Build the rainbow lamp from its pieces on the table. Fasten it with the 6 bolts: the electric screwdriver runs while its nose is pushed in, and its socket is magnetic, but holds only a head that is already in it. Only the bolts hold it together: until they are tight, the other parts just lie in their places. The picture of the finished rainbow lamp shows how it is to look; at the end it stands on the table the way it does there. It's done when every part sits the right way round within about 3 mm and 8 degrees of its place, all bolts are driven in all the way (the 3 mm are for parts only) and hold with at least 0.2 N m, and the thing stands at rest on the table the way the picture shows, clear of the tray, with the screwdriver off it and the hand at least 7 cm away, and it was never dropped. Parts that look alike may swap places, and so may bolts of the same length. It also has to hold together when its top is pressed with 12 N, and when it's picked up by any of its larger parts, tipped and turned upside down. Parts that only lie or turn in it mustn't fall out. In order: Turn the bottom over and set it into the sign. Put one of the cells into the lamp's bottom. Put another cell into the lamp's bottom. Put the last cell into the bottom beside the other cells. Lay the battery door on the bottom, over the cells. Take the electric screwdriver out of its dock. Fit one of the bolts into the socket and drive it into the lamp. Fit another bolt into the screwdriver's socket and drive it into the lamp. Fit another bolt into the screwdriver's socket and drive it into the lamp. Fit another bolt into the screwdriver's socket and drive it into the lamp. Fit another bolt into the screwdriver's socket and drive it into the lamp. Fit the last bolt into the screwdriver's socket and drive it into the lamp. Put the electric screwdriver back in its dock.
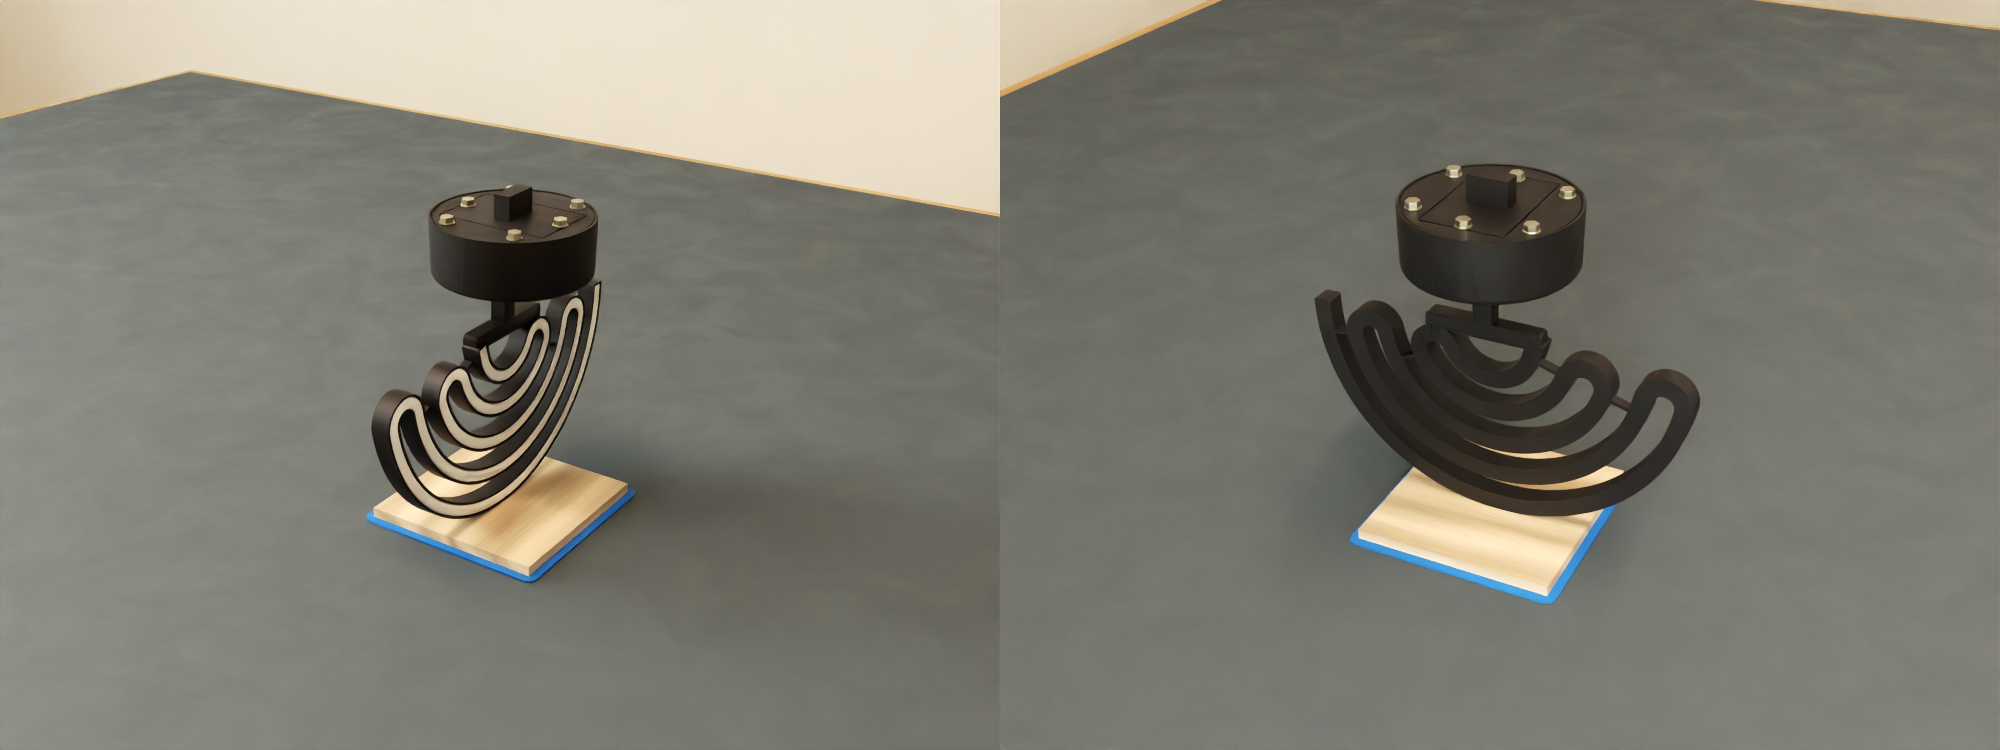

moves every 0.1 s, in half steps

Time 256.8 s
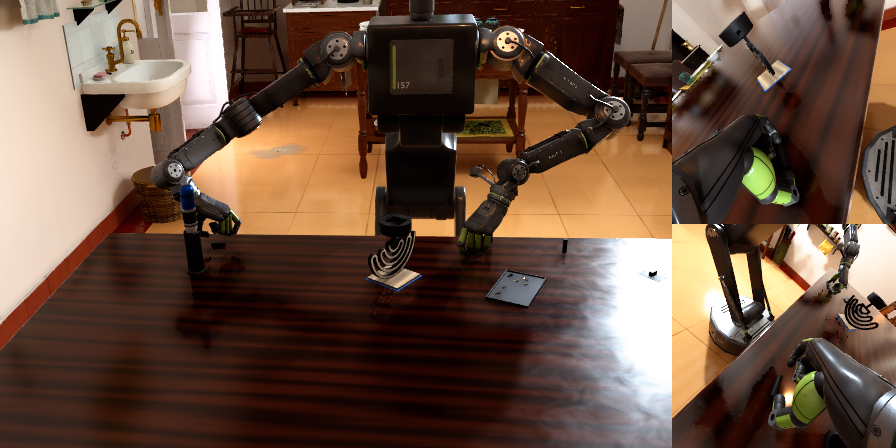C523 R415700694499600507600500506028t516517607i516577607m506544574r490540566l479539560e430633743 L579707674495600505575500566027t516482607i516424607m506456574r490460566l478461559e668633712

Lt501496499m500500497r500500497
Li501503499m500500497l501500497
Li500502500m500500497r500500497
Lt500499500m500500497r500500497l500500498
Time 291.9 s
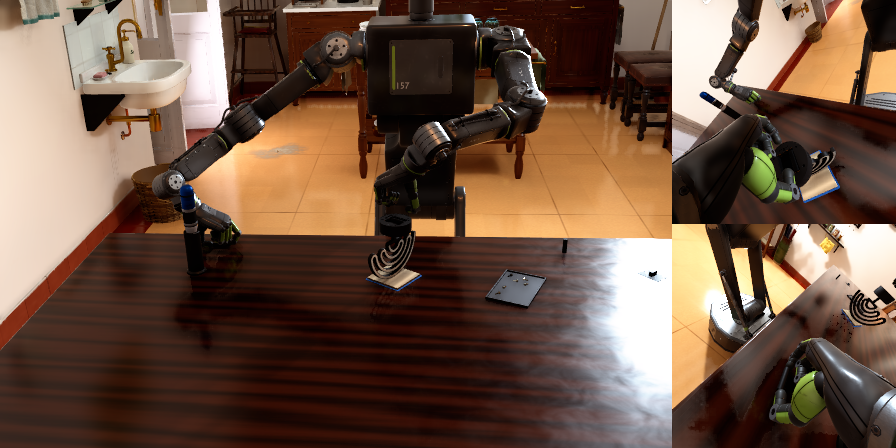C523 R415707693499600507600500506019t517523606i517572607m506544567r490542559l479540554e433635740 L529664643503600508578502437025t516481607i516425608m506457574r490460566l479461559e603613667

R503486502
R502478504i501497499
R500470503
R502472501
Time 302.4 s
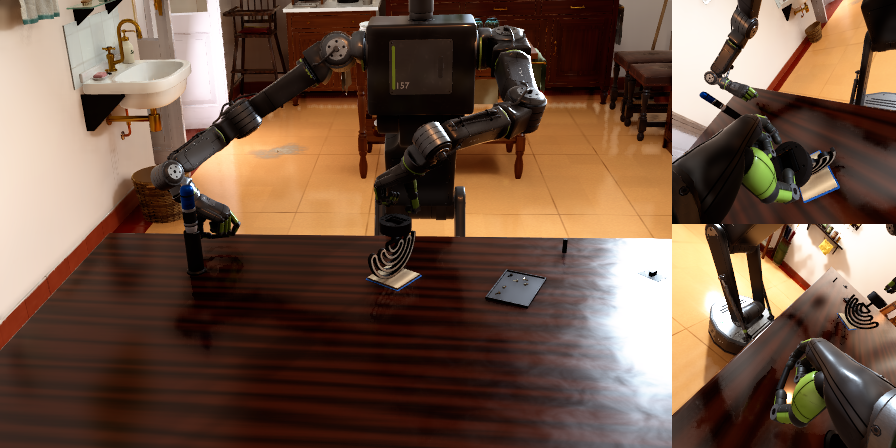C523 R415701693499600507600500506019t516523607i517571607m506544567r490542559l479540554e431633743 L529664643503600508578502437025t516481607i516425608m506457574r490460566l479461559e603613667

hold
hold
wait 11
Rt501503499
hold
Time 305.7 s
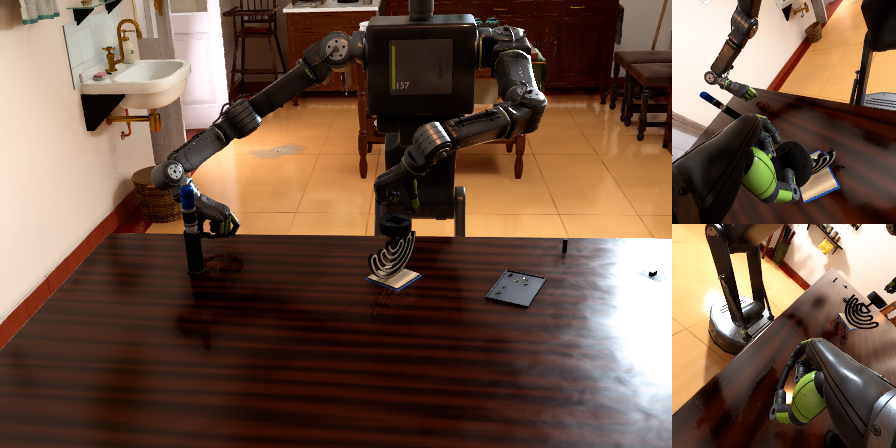C523 R415701693499600507600500506019t516523607i517571608m506544567r490542559l479540554e431633743 L529664643503600508578502437025t516481607i516425608m506457574r490460566l479461559e603613667

hold
hold
hold
Rt501503499
hold
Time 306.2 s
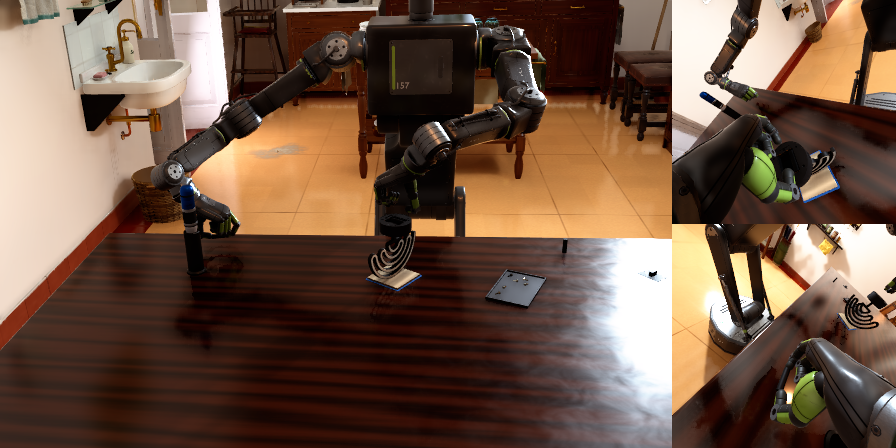C523 R415701693499600507600500506019t516523607i517571608m506544567r490542559l479540554e431633743 L529664643503600508578502437025t516481607i516425608m506457574r490460566l479461559e603613667

hold
hold
hold
hold
hold
hold
hold
hold
hold
hold
hold
hold
hold
hold
hold
Rt500503499
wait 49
Ri501497499
hold
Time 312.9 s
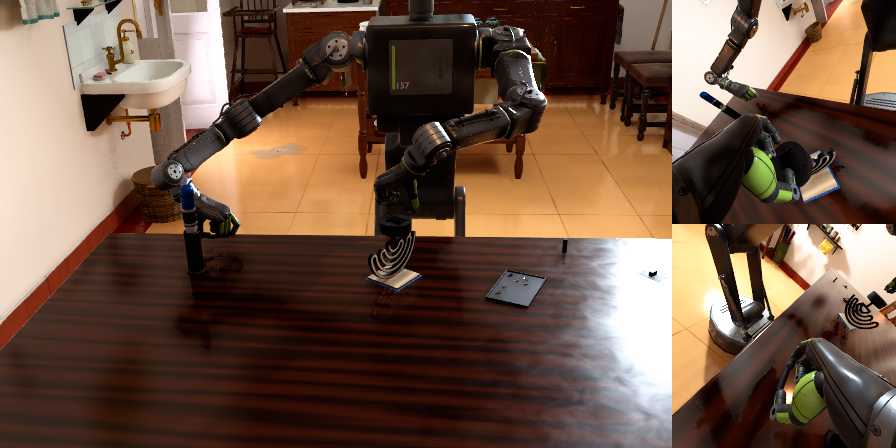C523 R415701693499600507600500506019t516523607i517571607m506544567r490542559l479540554e431633743 L529664643503600508578502437025t516481607i516425608m506457574r490460566l479461559e603613667

Rt499503499
hold
hold
Rt500503499
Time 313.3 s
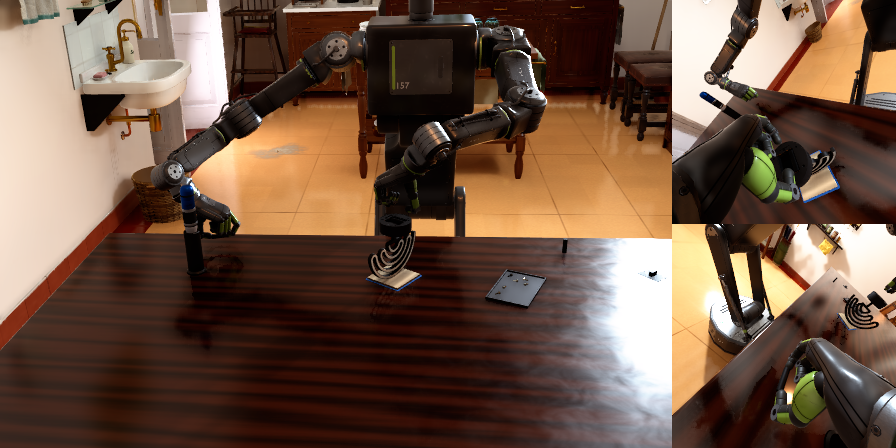C523 R415701693499600507600500506019t515523607i517571607m506544567r490542559l479540554e431633743 L529664643503600508578502437025t516481607i516425608m506457574r490460566l479461559e603613667

hold
hold
Rt501503499
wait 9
Ri500498499
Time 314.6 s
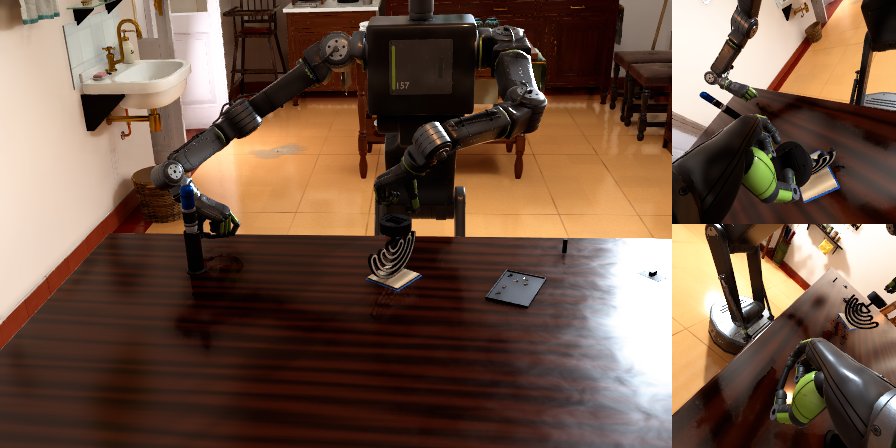C523 R415701693499600507600500506019t516523607i517571607m506544567r490542559l479540554e431633743 L529664643503600508578502437025t516481607i516425608m506457574r490460566l479461559e603613667

hold
hold
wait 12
Rt501503499
hold
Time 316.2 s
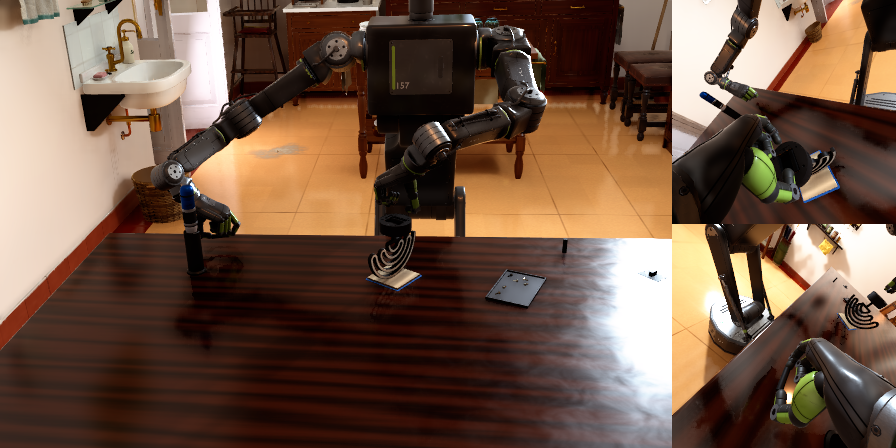C523 R415701693499600507600500506019t516523607i517571607m506544567r490542559l479540554e431633743 L529664643503600508578502437025t516481607i516425608m506457574r490460566l479461559e603613667

hold
hold
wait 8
Ri500498500
hold
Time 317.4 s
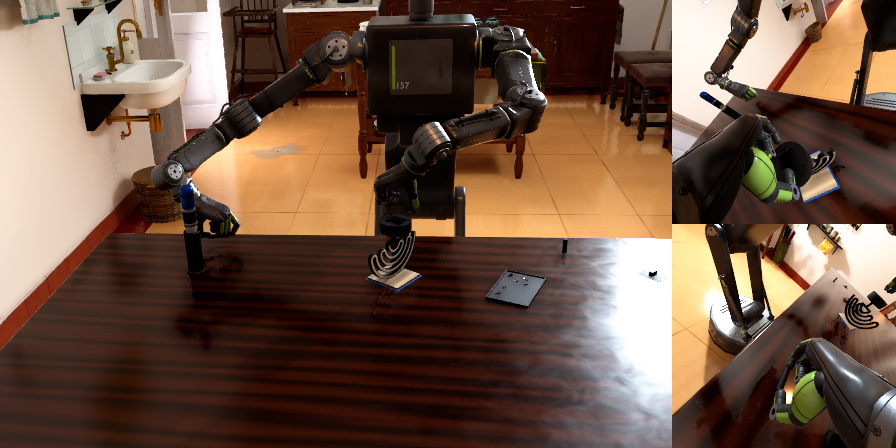C523 R415701693499600507600500506019t517523606i517571607m506544567r490542559l479540554e431633743 L529664643503600508578502437025t516481607i516425608m506457574r490460566l479461559e603613667

Rt500504499
Ri500497499
hold
hold
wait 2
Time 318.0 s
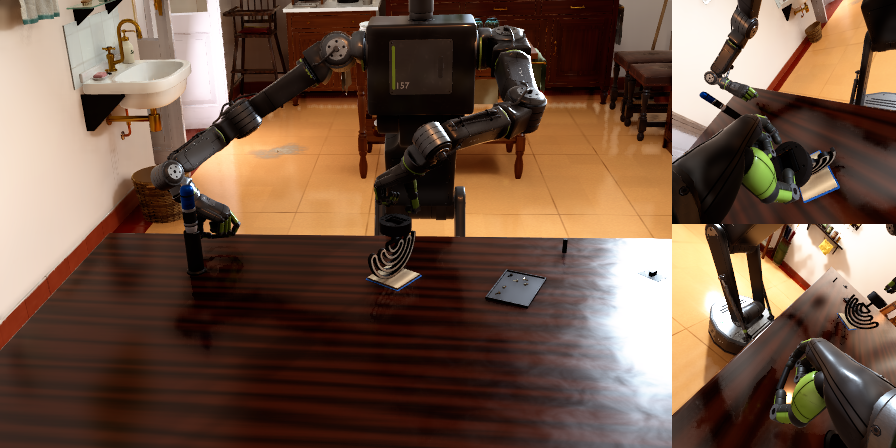C523 R415701693499600507600500506019t516524606i517571607m506544567r490542559l479540554e431633743 L529664643503600508578502437025t516481607i516425608m506457574r490460566l479461559e603613667

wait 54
Ri501497499
hold
Rt499503499
hold
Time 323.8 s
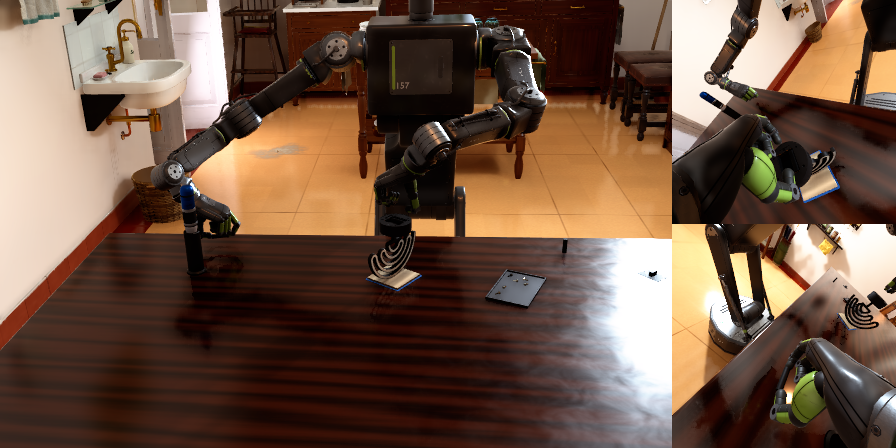C523 R415701693499600507600500506019t516523607i517571607m506544567r490542559l479540554e431633743 L529664643503600508578502437025t516481607i516425608m506457574r490460566l479461559e603613667

hold
hold
Rt501503499
hold
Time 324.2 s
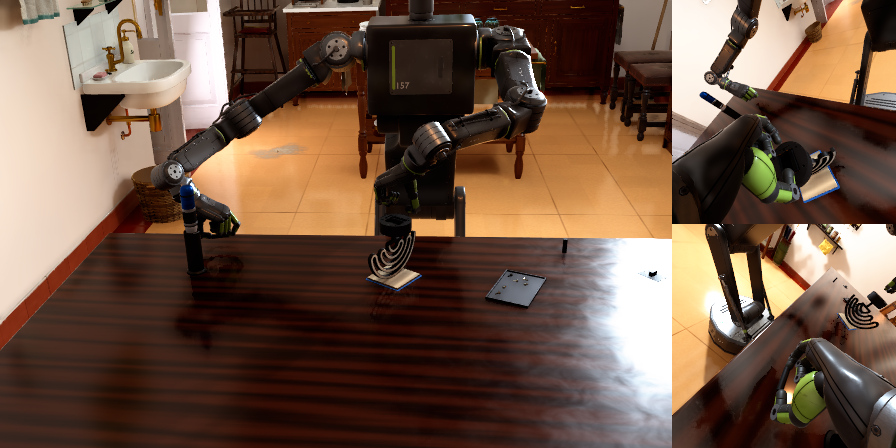C523 R415701693499600507600500506019t516523606i517571607m506544567r490542559l479540554e431633743 L529664643503600508578502437025t516481607i516425608m506457574r490460566l479461559e603613667

hold
hold
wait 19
Rt501504499
hold
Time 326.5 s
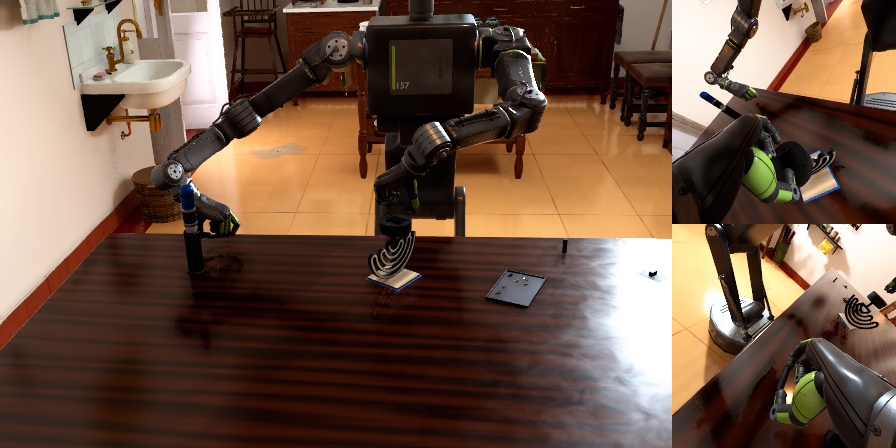C523 R415701693499600507600500506019t516523607i517571607m506544567r490542559l479540554e431633743 L529664643503600508578502437025t516481607i516425608m506457574r490460566l479461559e603613667

hold
Ri500497500
hold
hold
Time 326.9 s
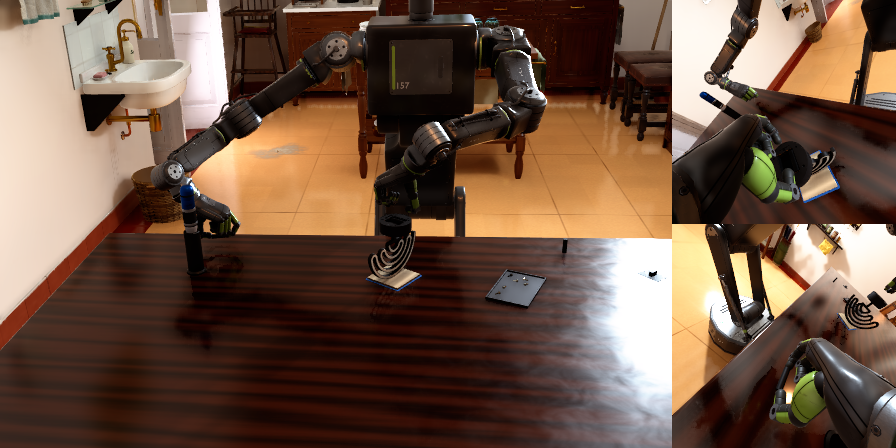C523 R415701693499600507600500506019t517524607i517571608m506544567r490542559l479540554e431633743 L529664643503600508578502437025t516481607i516425608m506457574r490460566l479461559e603613667

hold
hold
hold
hold
hold
hold
hold
hold
hold
hold
hold
hold
Rt500503499
hold
hold
hold
hold
hold
Ri500497499
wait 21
Rt499503499
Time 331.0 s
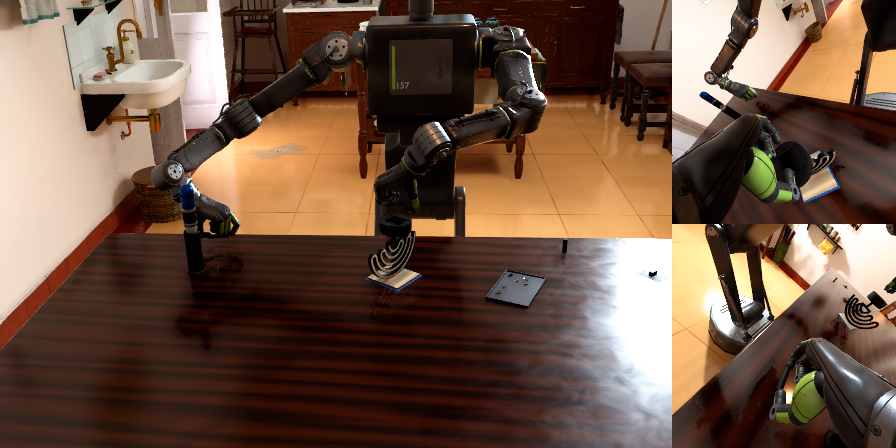C523 R415701693499600507600500506019t517523607i517571608m506544567r490542559l479540554e431633743 L529664643503600508578502437025t516481607i516425608m506457574r490460566l479461559e603613667

hold
hold
hold
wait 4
Rt501503499
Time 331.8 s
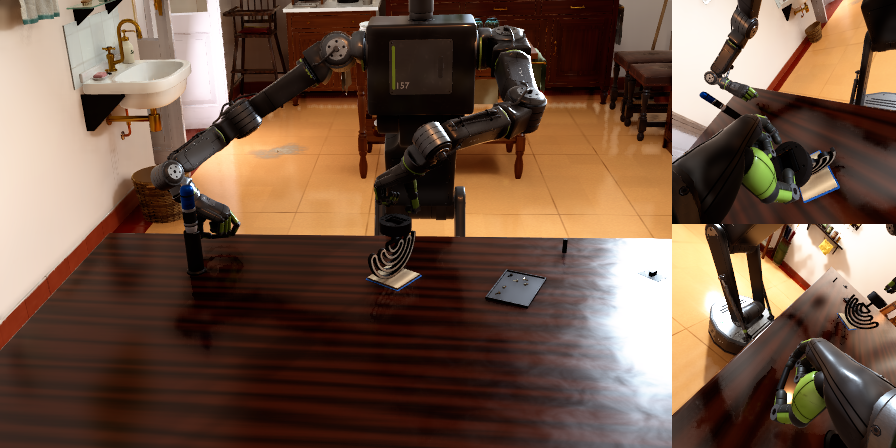C523 R415701693499600507600500506019t516523606i517571608m506544567r490542559l479540554e431633743 L529664643503600508578502437025t516481607i516425608m506457574r490460566l479461559e603613667

hold
hold
hold
hold
hold
hold
hold
hold
hold
hold
hold
hold
hold
hold
hold
hold
Rt500503499
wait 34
Ri501497498
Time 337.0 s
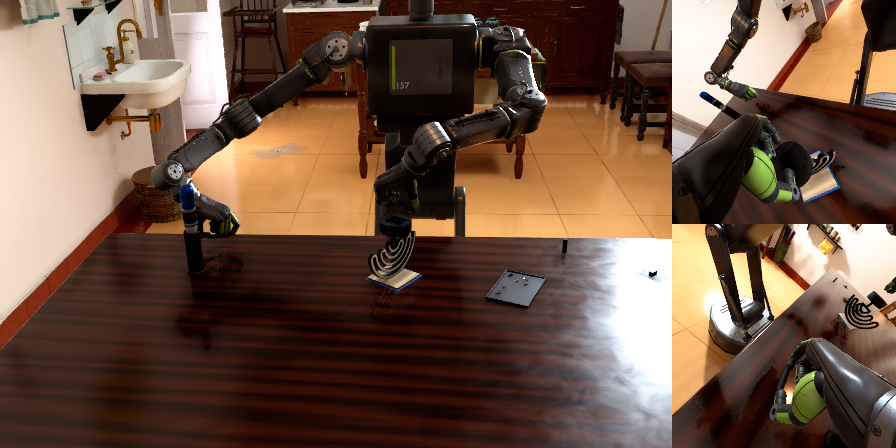C523 R415701693499600507600500506019t516523606i517571608m506544567r490542559l479540554e431633743 L529664643503600508578502437025t516481607i516425608m506457574r490460566l479461559e603613667

hold
Ri501497499
hold
hold
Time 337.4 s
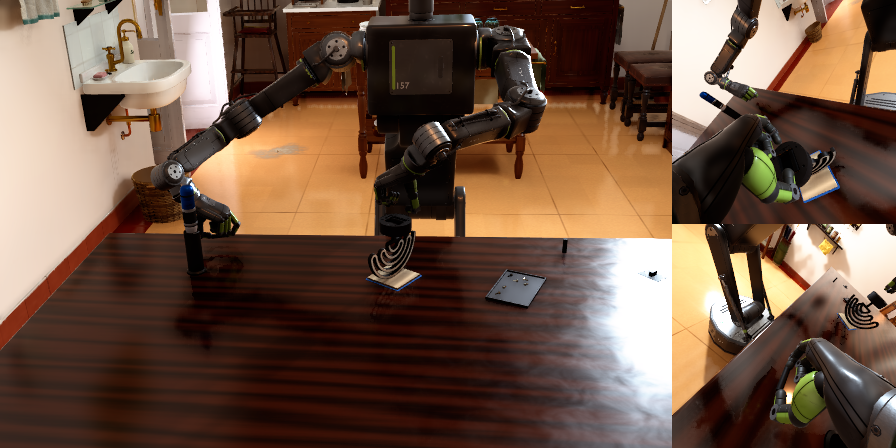C523 R415701693499600507600500506019t516523606i517571607m506544567r490542559l479540554e431633743 L529664643503600508578502437025t516481607i516425608m506457574r490460566l479461559e603613667

hold
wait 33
Rt501504499
hold
hold
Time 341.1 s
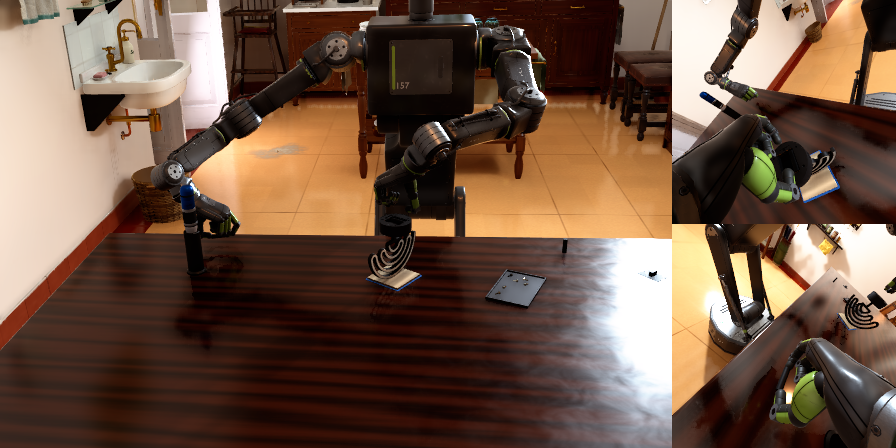C523 R415701693499600507600500506019t517523607i517571607m506544567r490542559l479540554e431633743 L529664643503600508578502437025t516481607i516425608m506457574r490460566l479461559e603613667

hold
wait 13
Ri500497500
hold
hold
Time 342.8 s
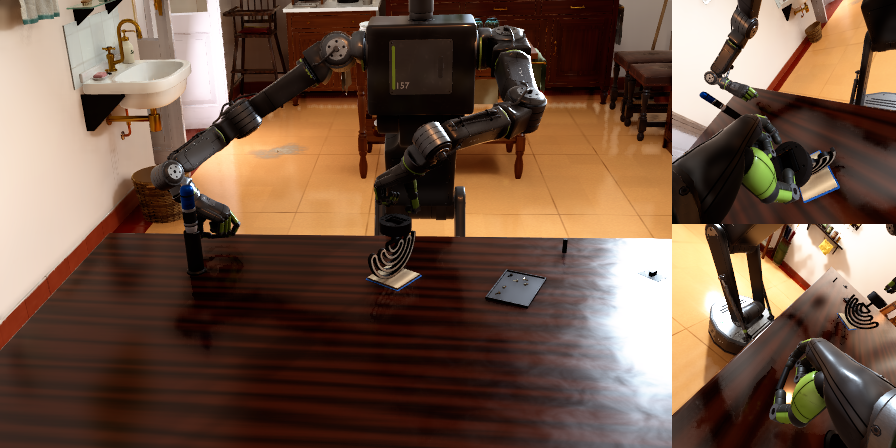C523 R415701693499600507600500506019t517523607i517571608m506544567r490542559l479540554e431633743 L529664643503600508578502437025t516481607i516425608m506457574r490460566l479461559e603613667

Ri500497499
hold
hold
hold
hold
hold
hold
hold
hold
hold
Rt500503499
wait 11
Rt499504499
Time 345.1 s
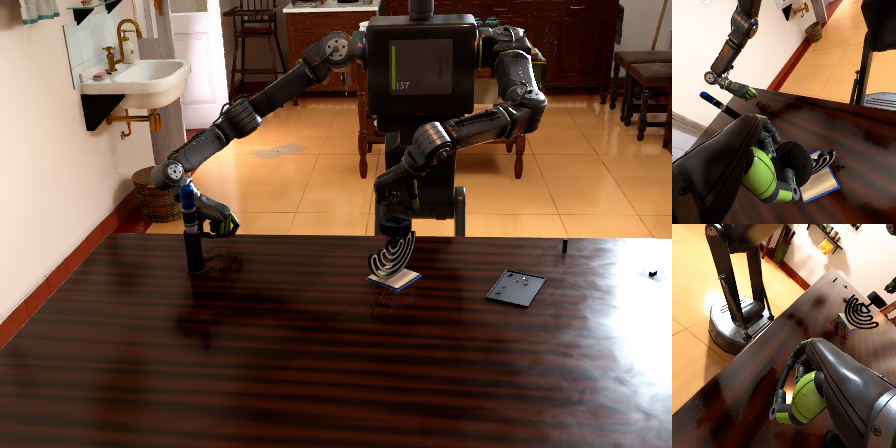C523 R415701693499600507600500506019t517523607i517571607m506544567r490542559l479540554e431633743 L529664643503600508578502437025t516481607i516425608m506457574r490460566l479461559e603613667

hold
hold
hold
Rt501503499
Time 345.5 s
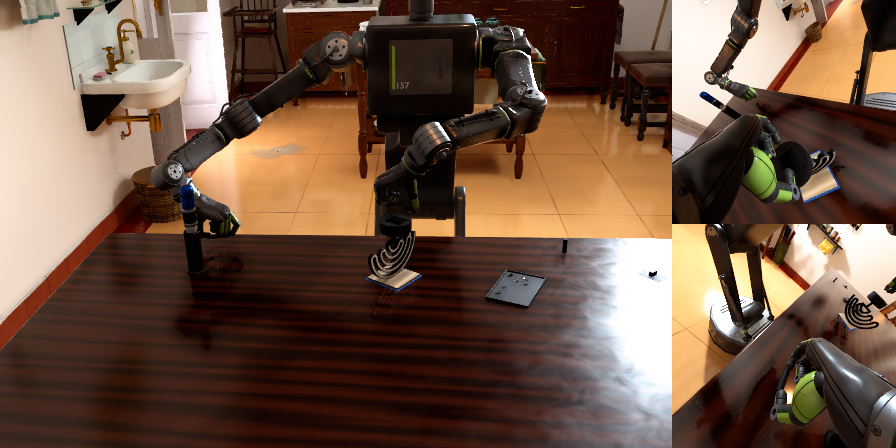C523 R415701693499600507600500506019t516523607i517571607m506544567r490542559l479540554e431633743 L529664643503600508578502437025t516481607i516425608m506457574r490460566l479461559e603613667

hold
hold
hold
hold
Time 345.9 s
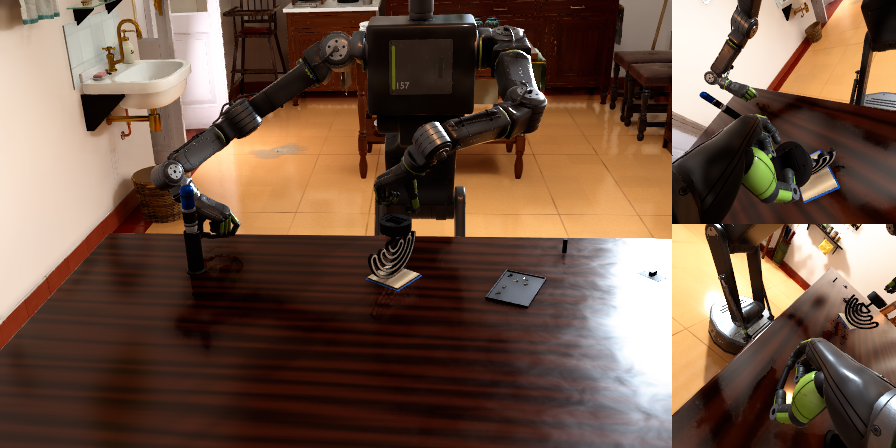C523 R415701693499600507600500506019t516523607i517571607m506544567r490542559l479540554e431633743 L529664643503600508578502437025t516481607i516425608m506457574r490460566l479461559e603613667

R510486500500504500500 L506498516501500506500
R522468493500508500500 L511500537501502513500
R536454486500512503500 L517502556502500518500
R548446480500516503500e489486526 L521502571503498524500t500499499i500501500e581534517
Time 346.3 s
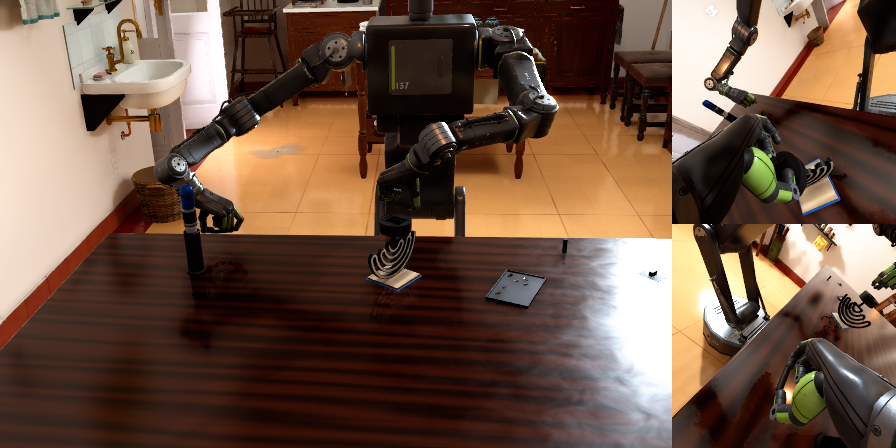C523 R419695691499600507600501500019t516523607i517571607m506544567r490542559l479540554e429632747 L530664650495600508577509437025t516481607i516425608m506457574r490460566l479461559e612618668

R556440476500520500500 L526506582501496527500t501490499i501505500
R564438471500520500500 L528512590501490530500
R572440467500522500500 L527518594500482532500i501505500
R574446467500522500500 L530524594498478530500t500501500i500505500e601546565
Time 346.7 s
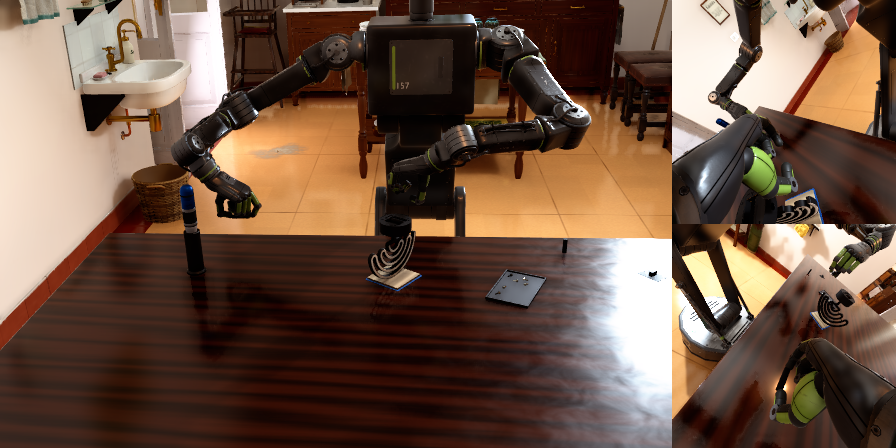C523 R433682684499600508599502485019t516523607i517571607m506544567r490542559l479540554e428630752 L534667669473596507578526443013t517472606i517430608m506457574r490460566l479461559e634628678

R577450466500522500500 L532532588498470528500t500502500i500505500
R578456464500522500500 L532542576498464523500t500501500
R581460461500522500500 L537552562499460519500t500498500
R582464459500522500500 L541558543499456516500t500499499i500502499m500500499r500500499
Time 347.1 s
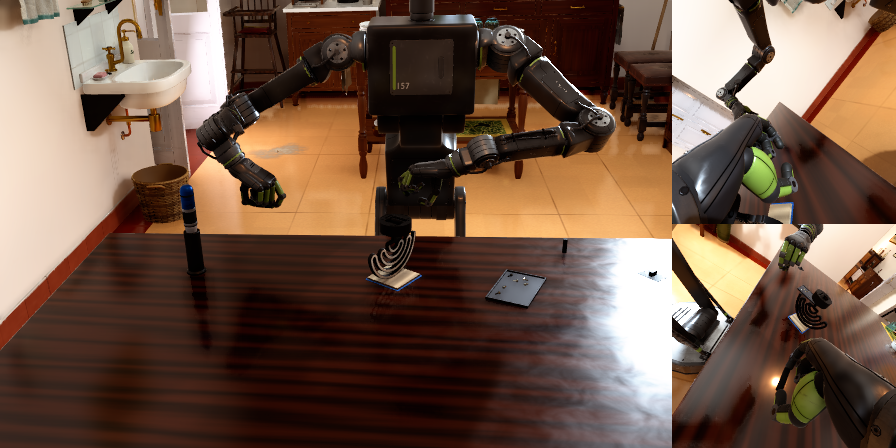C523 R450673676500600508595503469019t516523607i517571607m506544567r490542559l479540554e429631750 L541676685456590495585539464012t517473606i517435608m506457574r490460566l479461559e654635695

R585468459499522502500 L546558525498452510500t500498499i500503499m500500497r500500497l500500498
R586474460499522502500 L549554507499452504500
R585476462500522500500 L549548495500452500500m500500497r500500497l501500497
R585478462500522500500 L549540485500452497500t500500501i499498501m500500502r500500502l500500502
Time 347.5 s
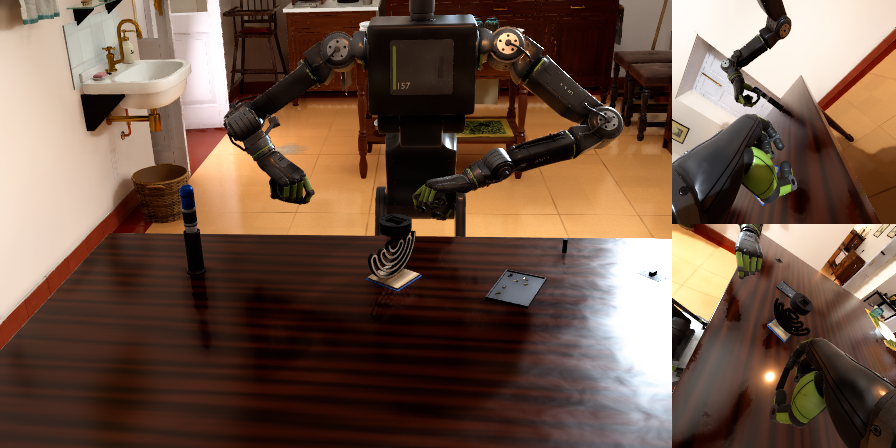C523 R469667667500600509588504453019t516523607i517571607m506544567r490542559l479540554e432636742 L551688687457588479590543497009t517471605i518437607m506457571r490460563l479461557e664641716

R586480460500520500500 L555532477501452491500r500500502l500500502
R587484458500518500500 L560526473502450487500m500500502l500500502
R586486460499516502500 L560522473503450482500i500499500m500500502r500500501
R588488461499512502500 L560518473505450479500m500500501r500500501
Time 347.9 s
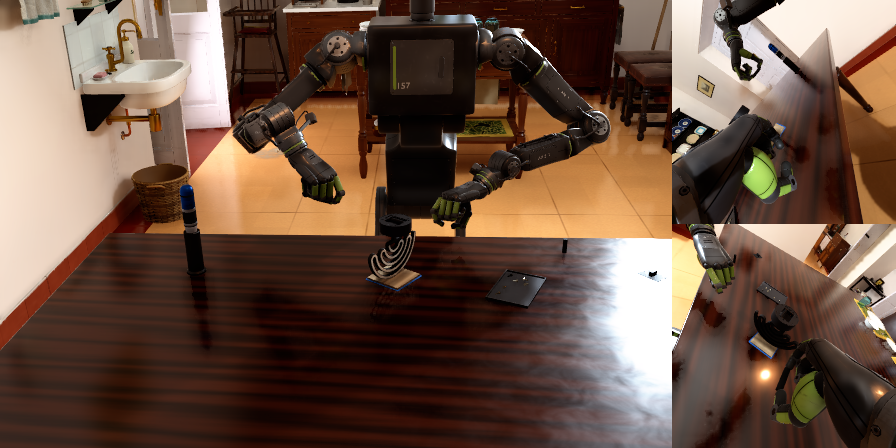C523 R488664657501600509581505441019t516523607i517571607m506544567r490542559l479540554e440641729 L564695682475591468588535531010t517471606i517435608m506457573r490460565l479461559e664649740

R589490460500508500500 L560512473504450476500
R587492458498504499500 L560510473505452472500e445540569
R586494460498502499500 L559506475508454471500
R588494461 L559504478508456471500
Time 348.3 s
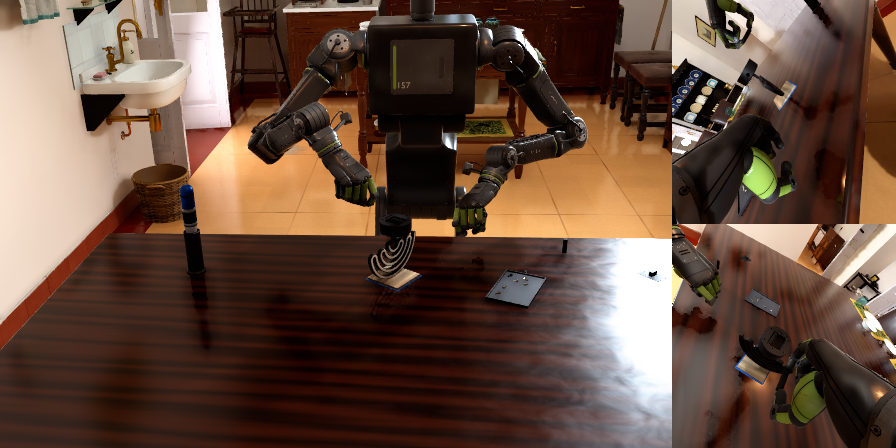C523 R507662648501600509578505438019t516523607i517571607m506544567r490542559l479540554e452643715 L578697676503595469577518562010t517471606i518435608m506457574r490460566l479461559e654657754

R578498464t500503499 L564500479507462473500
R568502469 L568498479507470476500
R552506478 L573494483505478482500
R537508485 L582490487504486488500
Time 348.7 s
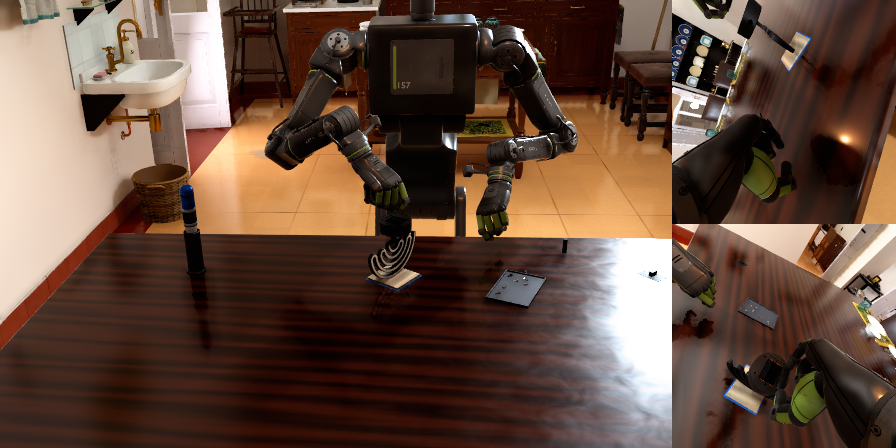C523 R523663640501600509578505438019t516523607i517571607m506544567r490542559l479540554e463644705 L594697672526594477562503579010t517471606i518435608m506457574r490460566l479461559e650659755

R523508492 L591488488500492493500
R509508497 L591488488
L595486490
L595484493
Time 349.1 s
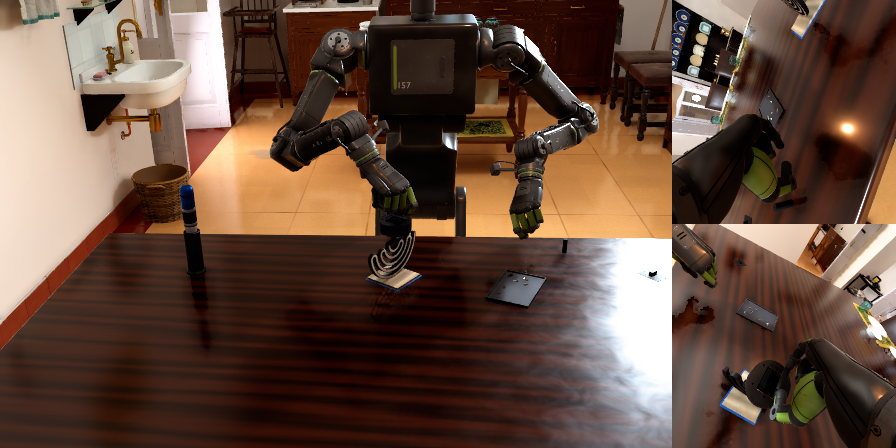C523 R526665639501600509578504438019t516523607i517571607m506544567r490542559l479540554e465644704 L615695669529593478559501581010t517471606i518435608m506457574r490460566l479461559e665646756

L585488493
L572492494
L556496497
L542500500
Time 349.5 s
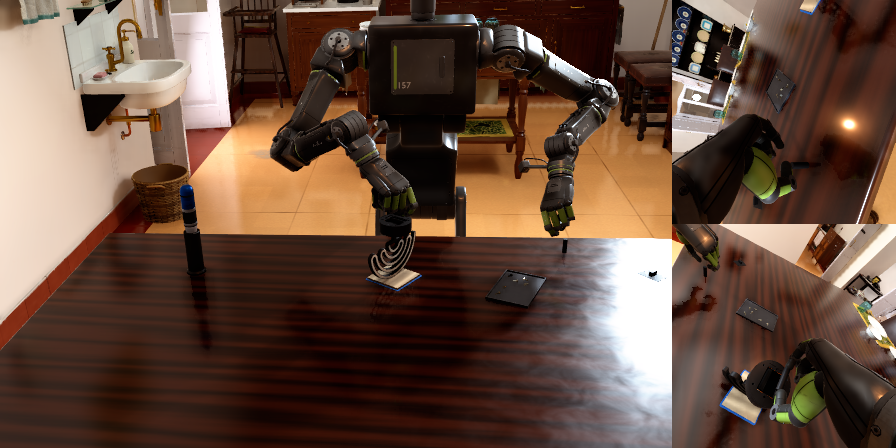C523 R526665639501600509578504438019t516523607i517571607m506544567r490542559l479540554e465645704 L632693667529593478559501581010t517471606i518435608m506457574r490460566l479461559e675632757

L525504503
L510506502
hold
L499500502
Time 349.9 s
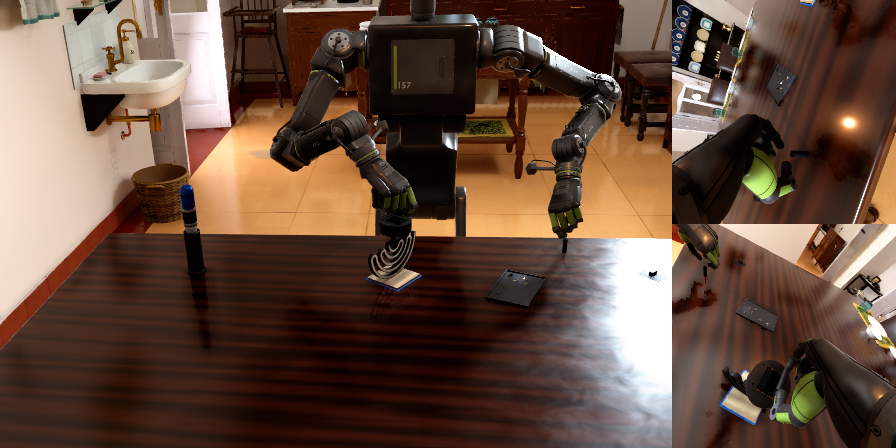C523 R526665639501600509578504438019t516523607i517571607m506544567r490542559l479540554e465645704 L636695667529593478559501581010t517471606i518435608m506457574r490460566l479461559e676630758

hold
hold
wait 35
Rt499503499
hold
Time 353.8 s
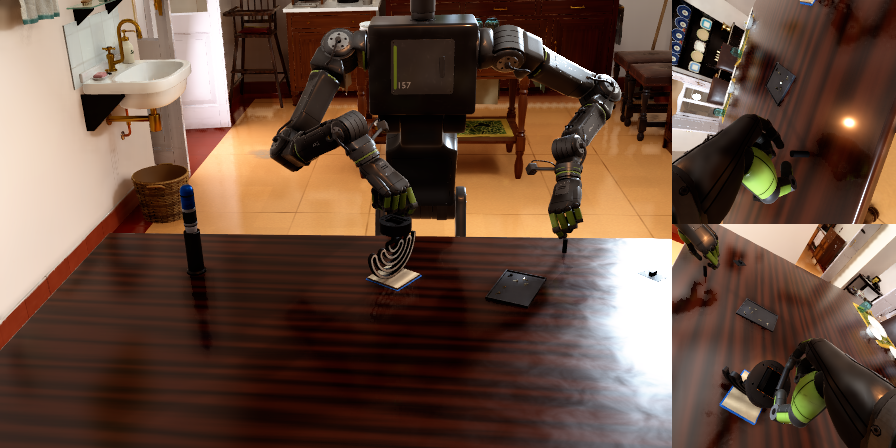C523 R526665639501600509578504438019t516523607i517571607m506544567r490542559l479540554e465645704 L636695667530593478559501581010t517471606i518435608m506457574r490460566l479461559e676630758

hold
hold
hold
Rt501503499
hold
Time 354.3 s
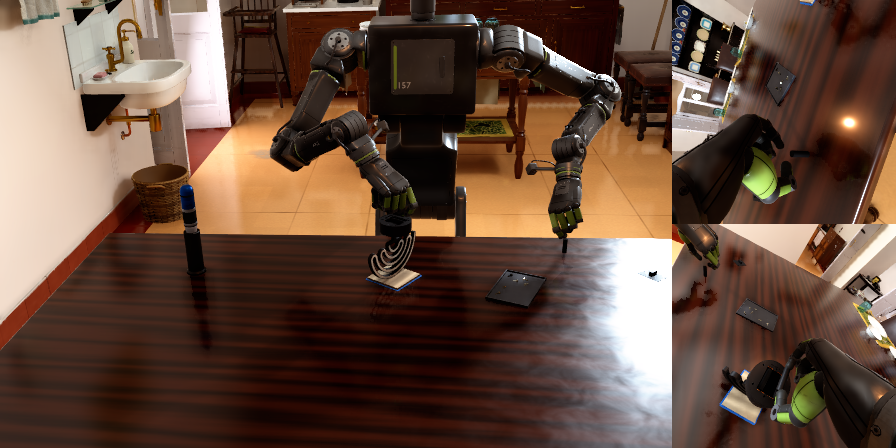C523 R526665639501600509578504438019t515523607i517571607m506544567r490542559l479540554e465645704 L636695667530593478559501581010t517471606i518435608m506457574r490460566l479461559e676630758

hold
hold
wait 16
R495502504498500499500
R492508504495500494500
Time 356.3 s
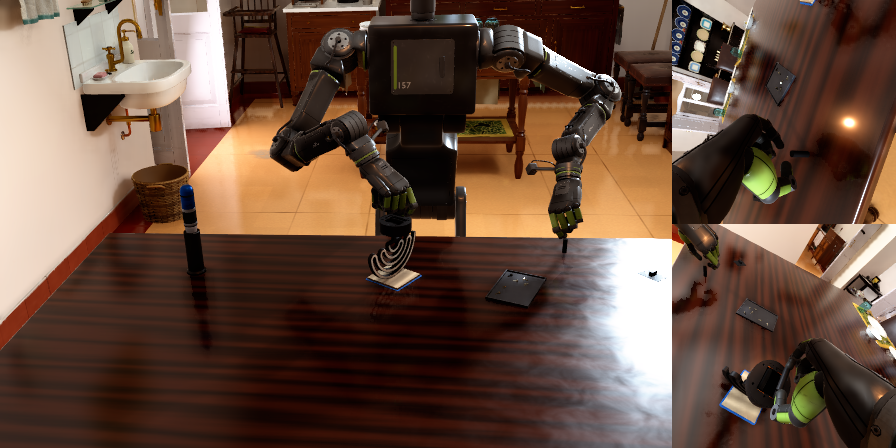C523 R526665639502600508578504438019t516523606i517571607m506544567r490542559l479540554e465645705 L636695667530593478559501581010t517471606i518435608m506457574r490460566l479461559e676630758

R492512504493500493500
R494512505495500494500
R498512503
R499510502
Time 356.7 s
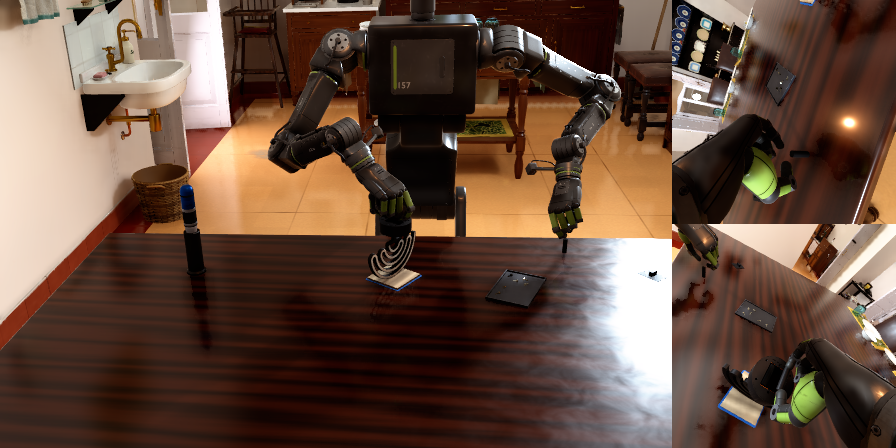C523 R525668639506600505578498438019t516523606i517571607m506544567r490542559l479540554e463647709 L636695667530593478559501581010t517471606i518435608m506457574r490460566l479461559e676630758

R499508502
hold
Rt500502500i500499500
Rt500499500i500501500
